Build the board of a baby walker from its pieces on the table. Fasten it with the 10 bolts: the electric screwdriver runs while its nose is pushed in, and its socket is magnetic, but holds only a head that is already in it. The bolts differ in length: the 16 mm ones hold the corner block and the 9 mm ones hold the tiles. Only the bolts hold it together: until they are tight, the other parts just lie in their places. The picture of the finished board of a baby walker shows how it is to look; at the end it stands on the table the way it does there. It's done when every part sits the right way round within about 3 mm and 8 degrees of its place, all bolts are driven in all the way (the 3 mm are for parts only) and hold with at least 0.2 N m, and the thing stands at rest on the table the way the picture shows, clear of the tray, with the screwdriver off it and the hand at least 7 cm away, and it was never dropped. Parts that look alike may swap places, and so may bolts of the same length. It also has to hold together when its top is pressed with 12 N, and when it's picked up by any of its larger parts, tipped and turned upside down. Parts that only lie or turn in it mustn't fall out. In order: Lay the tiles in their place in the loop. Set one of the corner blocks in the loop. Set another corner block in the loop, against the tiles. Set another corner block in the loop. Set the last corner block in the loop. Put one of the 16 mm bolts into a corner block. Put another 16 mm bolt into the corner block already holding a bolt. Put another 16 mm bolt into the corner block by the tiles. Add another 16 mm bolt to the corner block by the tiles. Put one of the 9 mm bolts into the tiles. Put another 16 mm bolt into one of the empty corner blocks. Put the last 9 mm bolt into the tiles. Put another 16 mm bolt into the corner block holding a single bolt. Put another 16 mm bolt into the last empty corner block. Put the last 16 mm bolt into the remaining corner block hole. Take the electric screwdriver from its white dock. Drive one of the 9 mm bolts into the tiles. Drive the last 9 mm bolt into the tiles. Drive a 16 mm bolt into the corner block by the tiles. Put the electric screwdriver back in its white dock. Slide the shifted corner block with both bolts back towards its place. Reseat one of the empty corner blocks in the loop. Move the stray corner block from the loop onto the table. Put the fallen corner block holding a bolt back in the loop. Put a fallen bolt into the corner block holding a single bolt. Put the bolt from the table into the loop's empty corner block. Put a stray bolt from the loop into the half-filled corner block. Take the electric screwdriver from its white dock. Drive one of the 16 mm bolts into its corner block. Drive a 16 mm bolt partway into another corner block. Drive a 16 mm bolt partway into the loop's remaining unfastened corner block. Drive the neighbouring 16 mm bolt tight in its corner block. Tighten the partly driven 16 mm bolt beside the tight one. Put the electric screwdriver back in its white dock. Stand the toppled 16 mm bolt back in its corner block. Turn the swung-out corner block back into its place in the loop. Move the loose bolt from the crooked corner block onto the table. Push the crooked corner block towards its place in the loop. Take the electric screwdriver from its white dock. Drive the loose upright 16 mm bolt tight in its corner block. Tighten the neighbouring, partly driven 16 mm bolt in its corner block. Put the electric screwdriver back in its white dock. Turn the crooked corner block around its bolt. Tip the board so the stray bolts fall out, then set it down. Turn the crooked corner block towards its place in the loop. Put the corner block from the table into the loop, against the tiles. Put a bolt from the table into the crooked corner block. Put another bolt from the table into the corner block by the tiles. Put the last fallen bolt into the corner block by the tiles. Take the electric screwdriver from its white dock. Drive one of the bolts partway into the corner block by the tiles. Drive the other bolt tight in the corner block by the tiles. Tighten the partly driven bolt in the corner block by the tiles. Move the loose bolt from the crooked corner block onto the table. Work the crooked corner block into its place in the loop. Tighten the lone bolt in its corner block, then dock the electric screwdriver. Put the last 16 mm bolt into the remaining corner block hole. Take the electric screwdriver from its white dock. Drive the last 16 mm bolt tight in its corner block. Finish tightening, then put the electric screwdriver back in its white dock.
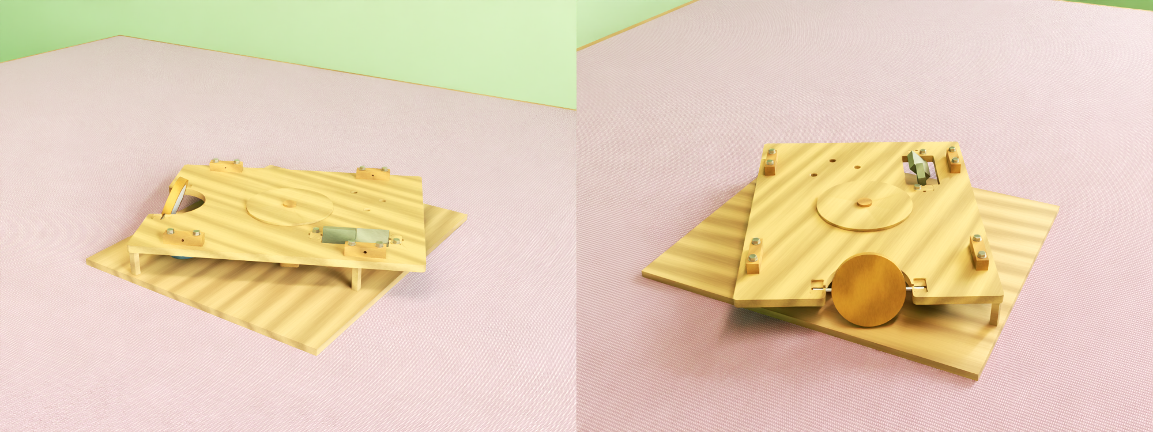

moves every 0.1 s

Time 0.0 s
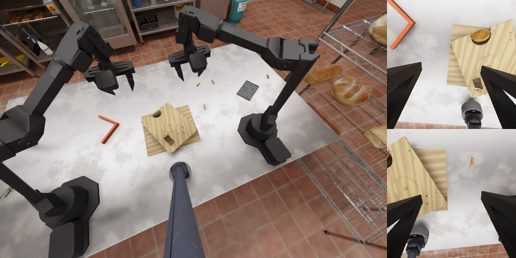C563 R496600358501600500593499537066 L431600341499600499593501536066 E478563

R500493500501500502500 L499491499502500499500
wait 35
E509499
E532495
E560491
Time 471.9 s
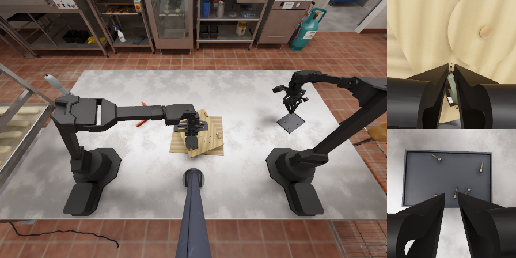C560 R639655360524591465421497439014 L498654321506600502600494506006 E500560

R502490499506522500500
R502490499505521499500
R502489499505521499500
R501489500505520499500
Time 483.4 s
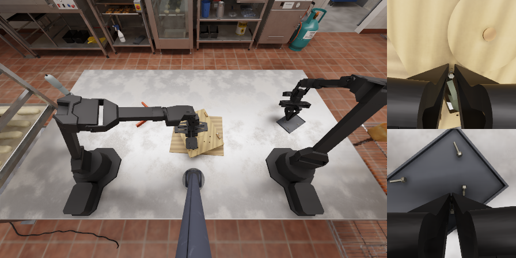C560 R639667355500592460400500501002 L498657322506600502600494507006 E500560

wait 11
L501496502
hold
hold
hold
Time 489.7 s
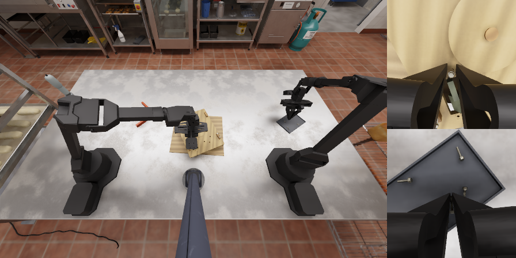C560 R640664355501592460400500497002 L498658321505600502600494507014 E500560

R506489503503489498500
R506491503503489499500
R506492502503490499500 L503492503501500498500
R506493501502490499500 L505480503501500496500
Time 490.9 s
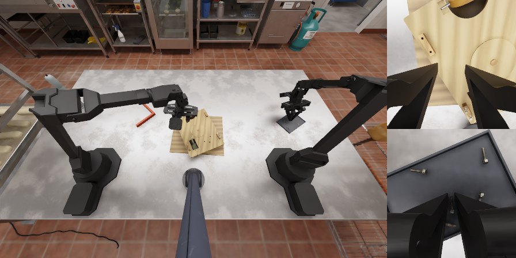C560 R644667355511592461403501475010 L485644339509599505599492485030 E500560

L457473548506515495500
L455473545507515496500
R499497501 L452474543507516496500
R499489504502500500500 L450476541508516497500
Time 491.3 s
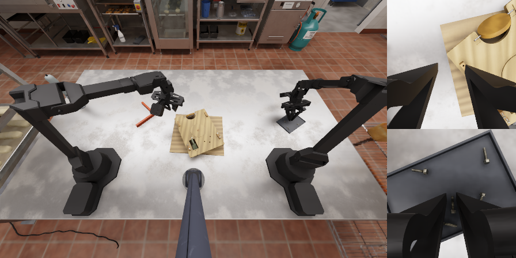C560 R644667355511592461403501475011 L470639353511599508594492466030 E500560

R499481506503500499500 L448478540509516497500
R500476507504500499500 L446479537509516498500
R501473509 L446479533509515498500
L448480527509514499500
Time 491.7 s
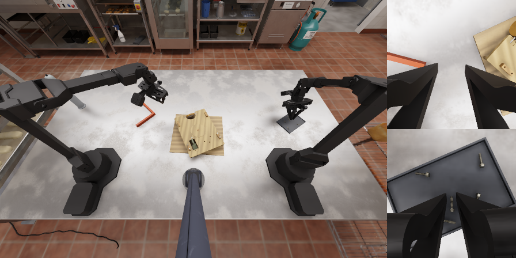C560 R643663355511592461403501475011 L453636365513598513585496447030 E500560

R501484507 L453481521508512499500
L464483514507510499500
L475485509506507499500
L487487505
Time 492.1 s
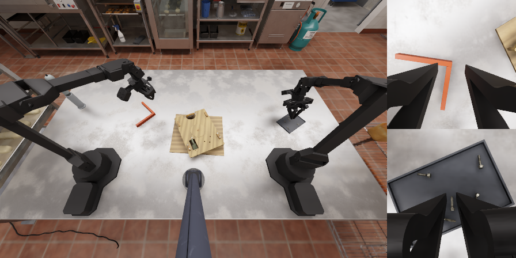C560 R643662355511592462403501475011 L441635369513598516579500438030 E500560

L494488503
hold
hold
hold
L500489501
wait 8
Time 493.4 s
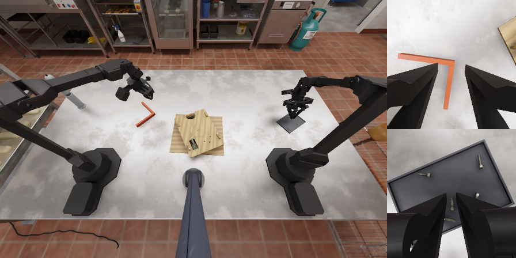C560 R643662355511592462403501475011 L440634370513598516578500438030 E500560

hold
hold
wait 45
R501492504504500500500
R500493502505500501500
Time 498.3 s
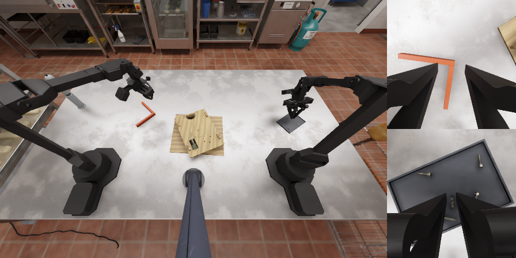C560 R643662356511592462403501475011 L440634370513598516578500438030 E500560

R500494501507500501500
R501495500508500501500
R501495501508500502500
R500495501508500502500
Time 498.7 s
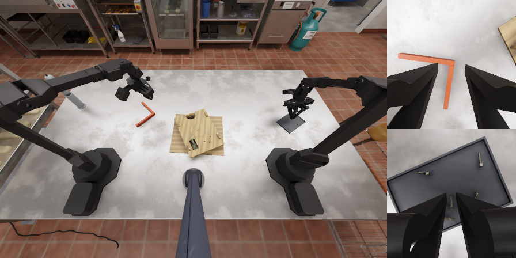C560 R643662355509594467403500474011 L440634370513598516578500438030 E500560

R500494501508501502500
R500494501509501501504
R500494502509501501500
R501495502509500501500
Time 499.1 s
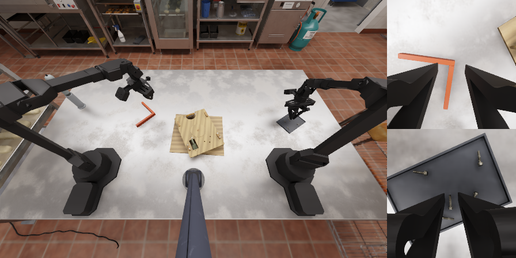C560 R643662355507596474403500475015 L440634370513598516578500438030 E500560

R501495502509500501497
R501495501509500501500
R501495501509501501500
R501494502509501501500
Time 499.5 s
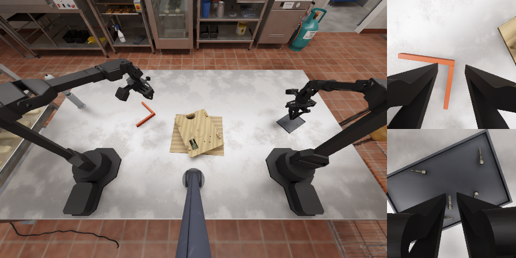C560 R643663355505598481403500475012 L440634370513598516578500438030 E500560

R501494502509501501500
R501494502509501501500
R501494502509501501500
R501494502508501500500
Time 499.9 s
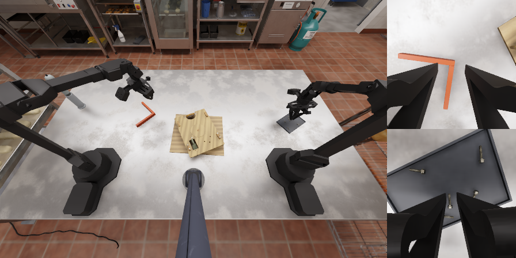C560 R643663355503599488403500476012 L440634370513598516578500438030 E500560

R502494502509501500500
R501493502509501500500
R502493502509501500500
R501493502509501500500
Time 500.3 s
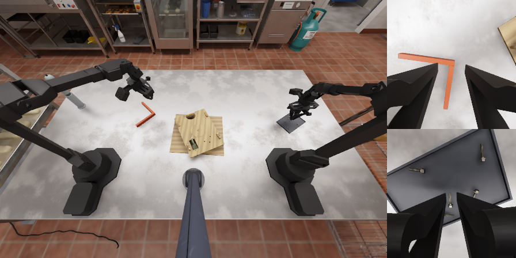C560 R643662355503600494403501477012 L440634370513598516578500438030 E500560

R502494502509501500500
R502494502509501500500
R502494501508501499500
R502494502508501499500
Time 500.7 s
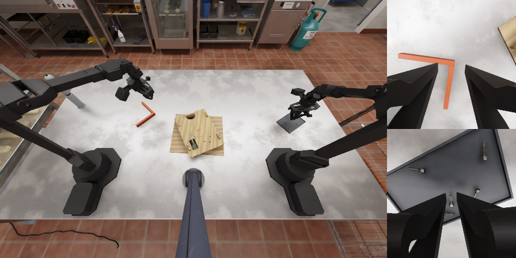C560 R643662355502600501403503478012 L440634370513598516578500438030 E500560

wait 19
R501494502
hold
hold
hold
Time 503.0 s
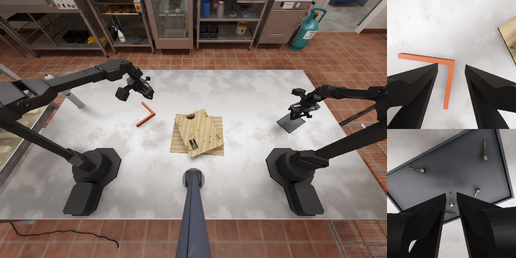C560 R644662355502600504402503478012 L440634370513598516578500438030 E500560

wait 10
R501498501
R501503501
R501506500
R501507500
R501508500
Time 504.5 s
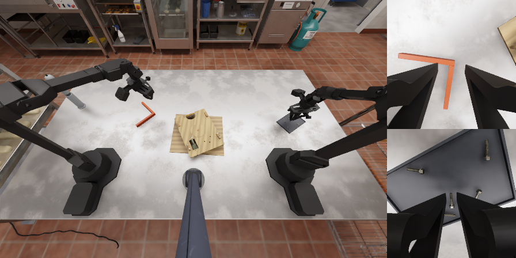C560 R644664355503600505403504478012 L440634370513598516578500438030 E500560

R501507500
R500505500
R500504500
hold
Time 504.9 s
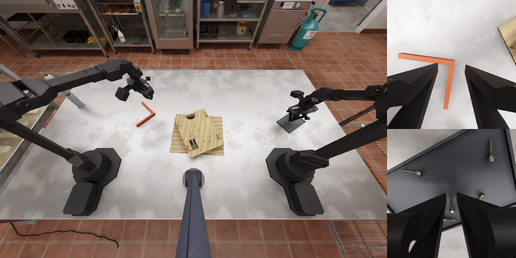C560 R644666355503600506403504478012 L440634370513598516578500438030 E500560

R500503501
R500502500
R500503500
hold
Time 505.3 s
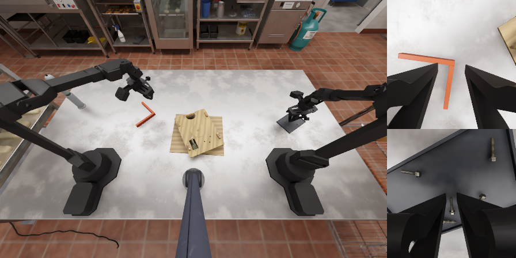C560 R644667355503600506403504478012 L440634370513598516578500438030 E500560

R500501500501501500488
hold
R501501500
hold
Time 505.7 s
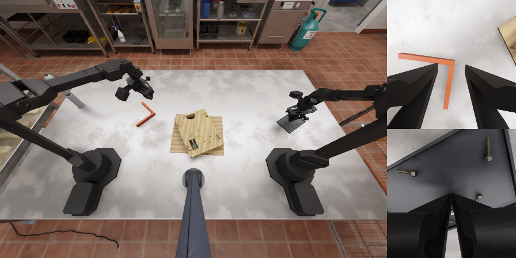C560 R643667355502600506402504478001 L440634370513598516578500438030 E500560

hold
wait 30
R503500500
R502491502501500499500
R501480506503500499500
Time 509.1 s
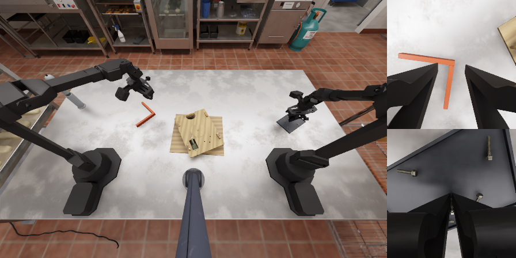C560 R643666355502600506402504478002 L440634370513598516578500438030 E500560

R496469510503498500500
R489460517505495502500
R476464524504490506500
R464473529504486510500
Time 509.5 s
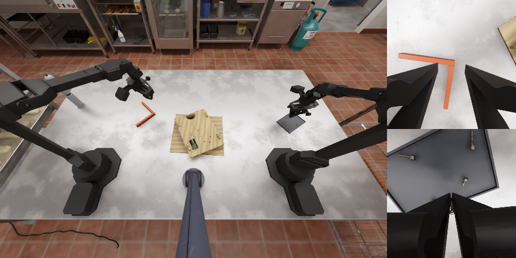C560 R638658358498600507404500472002 L440634370513598516578500438030 E500560

R455481533504483512500
R451488534505482513500
R449492533505482514500
R448493532505483514500 L502490502
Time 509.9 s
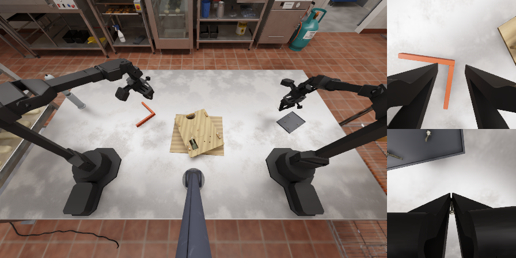C560 R623655367482598508413488453002 L440634370513598516578500438030 E500560

R447492530506483514500 L506491504
R445492529506483514500 L513493506503500496500
R443491527506483514500 L525492510504501494500
R442490525506483514500 L536492512505502492500
